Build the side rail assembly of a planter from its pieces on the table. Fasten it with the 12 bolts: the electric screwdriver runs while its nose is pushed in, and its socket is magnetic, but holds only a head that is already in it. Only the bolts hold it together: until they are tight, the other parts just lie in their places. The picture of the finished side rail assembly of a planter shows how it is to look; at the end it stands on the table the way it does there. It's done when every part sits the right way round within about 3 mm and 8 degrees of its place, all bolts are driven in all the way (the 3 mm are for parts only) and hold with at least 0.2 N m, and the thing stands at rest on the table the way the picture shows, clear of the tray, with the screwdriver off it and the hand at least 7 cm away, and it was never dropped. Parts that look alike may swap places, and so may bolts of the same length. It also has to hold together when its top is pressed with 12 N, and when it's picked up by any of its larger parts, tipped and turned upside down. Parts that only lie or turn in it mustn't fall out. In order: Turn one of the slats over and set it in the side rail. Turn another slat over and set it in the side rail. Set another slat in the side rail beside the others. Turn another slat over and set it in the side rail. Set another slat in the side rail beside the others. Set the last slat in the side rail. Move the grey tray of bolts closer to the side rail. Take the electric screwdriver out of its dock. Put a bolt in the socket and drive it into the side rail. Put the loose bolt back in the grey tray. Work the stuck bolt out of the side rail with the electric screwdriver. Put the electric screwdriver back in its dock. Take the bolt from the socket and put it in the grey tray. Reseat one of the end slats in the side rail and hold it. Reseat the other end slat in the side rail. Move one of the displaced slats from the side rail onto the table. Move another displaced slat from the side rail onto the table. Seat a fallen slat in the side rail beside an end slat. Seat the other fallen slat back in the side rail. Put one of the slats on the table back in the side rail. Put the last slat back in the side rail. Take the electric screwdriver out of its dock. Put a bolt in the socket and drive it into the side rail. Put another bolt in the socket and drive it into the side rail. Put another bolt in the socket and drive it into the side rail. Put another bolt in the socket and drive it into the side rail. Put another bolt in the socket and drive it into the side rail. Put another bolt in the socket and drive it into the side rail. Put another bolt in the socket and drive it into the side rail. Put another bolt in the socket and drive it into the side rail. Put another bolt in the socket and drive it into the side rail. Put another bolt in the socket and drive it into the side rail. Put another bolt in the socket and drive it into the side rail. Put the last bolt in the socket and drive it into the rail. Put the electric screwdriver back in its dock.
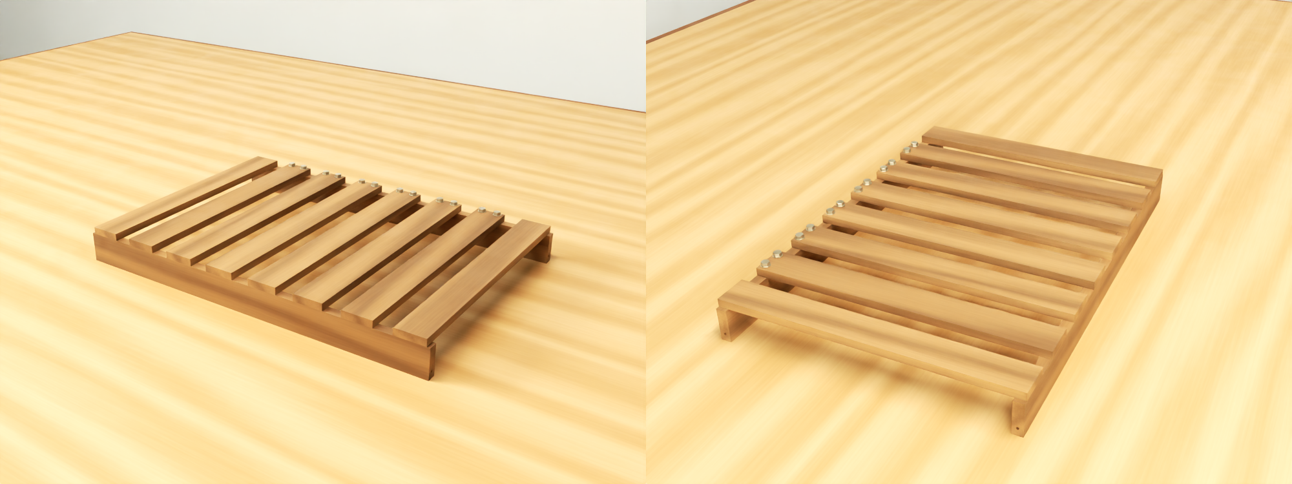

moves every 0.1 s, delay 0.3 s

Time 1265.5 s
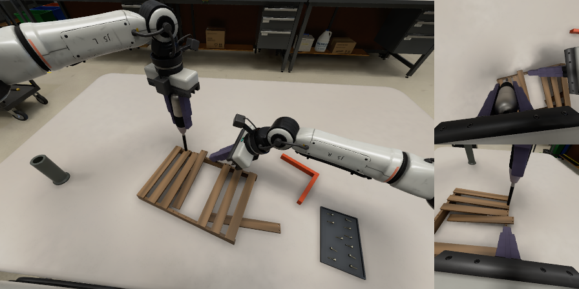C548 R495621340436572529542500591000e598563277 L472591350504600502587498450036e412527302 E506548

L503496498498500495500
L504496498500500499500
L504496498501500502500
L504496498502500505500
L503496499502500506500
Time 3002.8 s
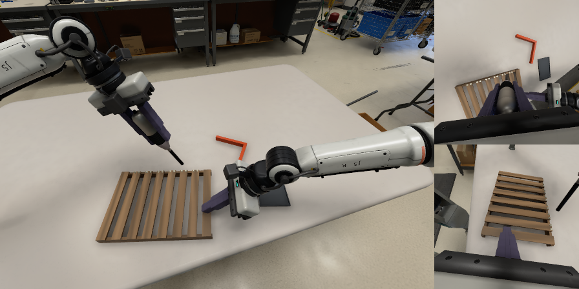C547 R490624302437578497497501600000e599539292 L460587335537593498593463498036e384536284 E501548

R510483501500501497500 L448485500500500507500
R519477501499502495500 L449485500500500507500
R529472502498503493500 L448485500500500507500
R538469504497504490500 L448483502500500507500
R544469504497504489500 L448483502500500507500
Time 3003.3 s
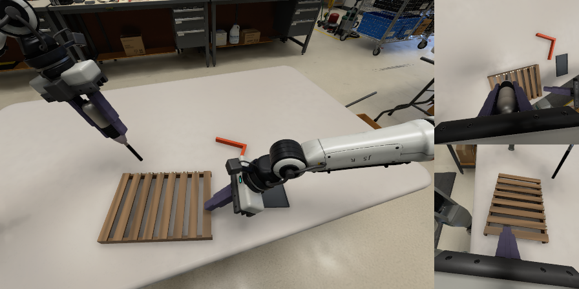C548 R495620301440580498499502600000e601538290 L429582335524597498597476497036e377534275 E501548

R546470505498504488500 L448484500500500507500
R546471505498505488500 L448483499500500507500
R545471505497505488500e513478479 L448482498500500507500
R546471505498505488500 L452483498501500506500e498492494
R546470505498505487500 L458487499501500506500
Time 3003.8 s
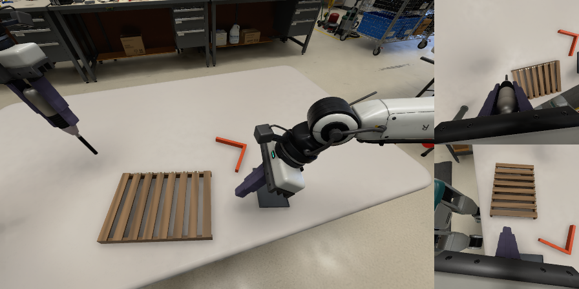C548 R517603303456590499507505600000e612524280 L401573335512599498599488497036e373530270 E501548

R546469503498505487500 L470488500500500505500
R546468503499505488500e508484482 L481493501500500503500
R547468503499506488500 L492497501500500502500
R547469503499506488500
R544471502499505488500 L501499500
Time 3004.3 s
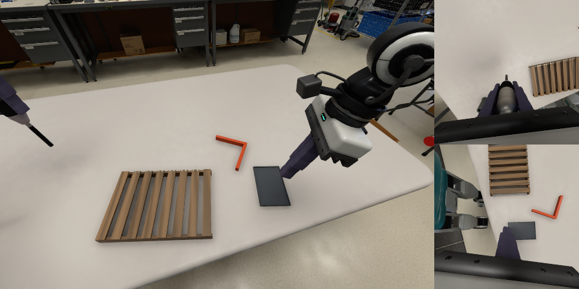C547 R541582306476597499518505598000e619511270 L377562335503600498600497497036e372523267 E501548

R539474503499504489500
R528481503500503492500e500491493
R518488503500502495500
R510494502
hold
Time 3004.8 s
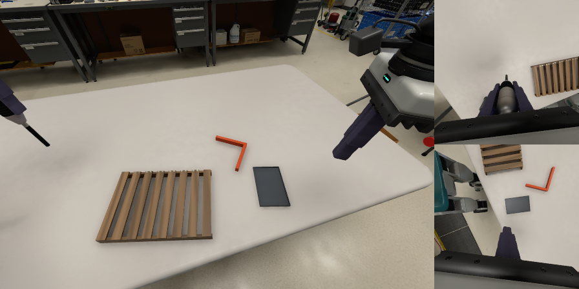C547 R562568308494600500527502596000e623507261 L376563335501600498600499497036e372523267 E501548

R500500501500501499500
hold
R500500500
hold
hold
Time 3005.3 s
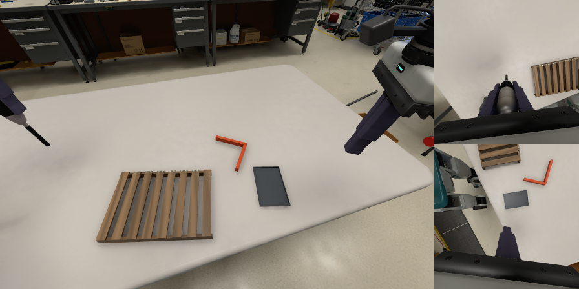C547 R567565309499600500530501596000e622505260 L376562335501600498600499497036e372523267 E501548

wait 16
R499500500500499500500 L499499498 B500500505
R495500503500498500500 L493499493500498500500 B500500518
R488500508500496500500 L484499484500496500500 B500500535
R480500512500494500500 L476499475500494499500 B500500550
R478500513500494500500 L474499472500494499500 B500500560
R482500511500495500500 L479498475500495500500 B500500565
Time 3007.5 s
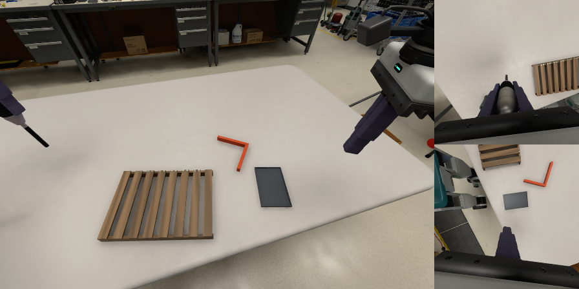C547 R565565310499600500527501596000e621504262 L374562332501600498600499500036e370523265 E501548

R488500507501497500500 L487498483500496500500 B500500564
B500500558
R504500498 L504499504500501500500 B500500548
R512500494500503500500 L513498514499503501500 B500500534
R518500490500505500500 L521498523499505501500 B500500516
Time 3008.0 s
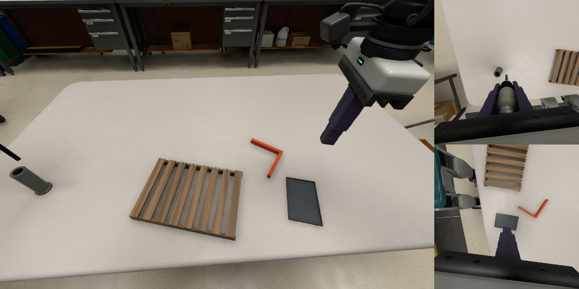C548 R556568316499600499520501598000e612504273 L363566324502600499600499507036e363528253 E501548

R522500487500506501500 L526498528500507501500
R521500487500506501500 L525498526500506500500
R514500490500504500500e509502486 L517498517500504500500
R506500495 L507499507
L501500502
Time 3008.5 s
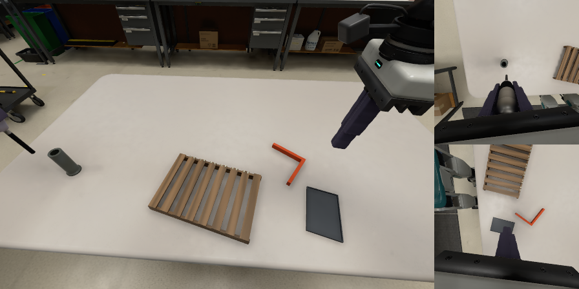C549 R563568309499600500525500597000e621508262 L372566327501600498600499502036e370528259 E501548

L501499501501500500500
hold
R501500499500501500500 L501498500
hold
hold
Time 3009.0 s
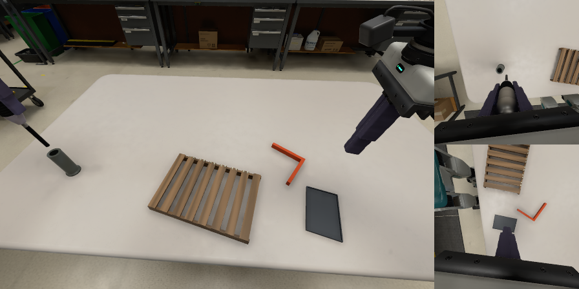C549 R567568307499600500528500596000e623508258 L376567331501600498600499499036e373527264 E501548

R500500500
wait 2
E510500
E535500
E567500
E592500
E599500
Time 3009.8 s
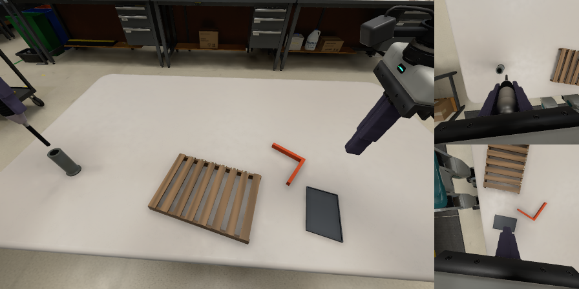C549 R567569306499600500529500596000e623508258 L376566332501600498600499499036e373527264 E502548

E585500
E555500
hold
hold
hold
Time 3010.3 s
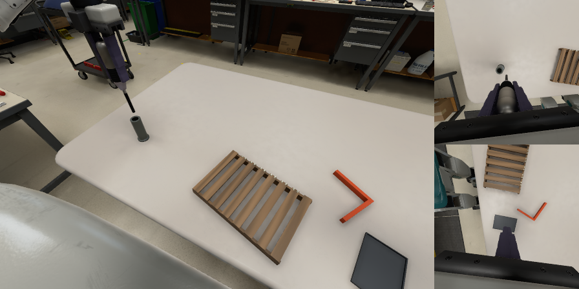C548 R593567275499600500563500577000e627507209 L427565372500600498592499460036e397525311 E527548

hold
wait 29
L500499500
L499502502
L497505504
L495508507
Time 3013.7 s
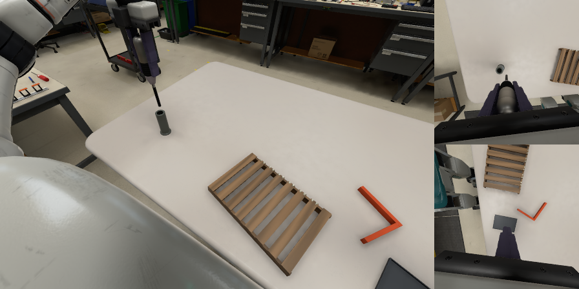C548 R599568259499600501575500566000e621508189 L450566381500600498584499446036e411526325 E532548

L493511510
L492515512
L492517513
L493520510
L495523507
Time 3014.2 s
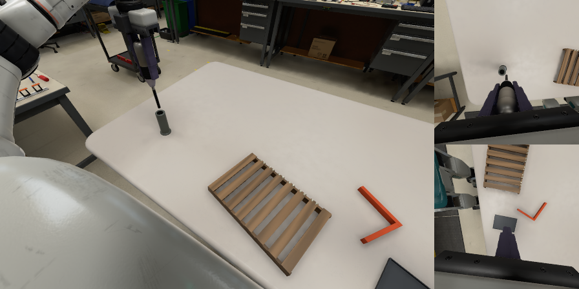C548 R599568259499600501575500566000e621508189 L447571385500600498584499446036e411527326 E532548

L496527503
L498529500
L499529500500501500500
L500529500
L500527500
